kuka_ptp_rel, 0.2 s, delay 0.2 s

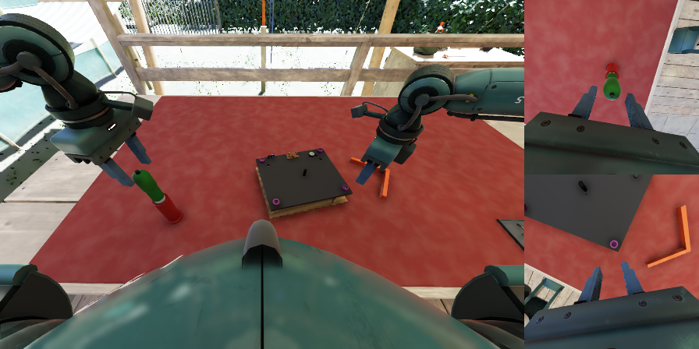R joints 123 59 -125 120 -79 77 6, 389 -259 152, 0 0 -100, 74 -67 0, 35. L joints 125 67 -111 126 -73 91 -41, 349 265 216, 1 0 -100, -99 15 -1, 51. Torso joints 324. Base. Head 0 50. Camera 106 0 488, 64 0 -77, 0 -100 0

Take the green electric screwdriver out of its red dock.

L: PTP_REL {A1 -3.04, A2 0.19, A3 -1.32, A4 0.83, A5 -3.50, A6 -2.70, A7 0.60}
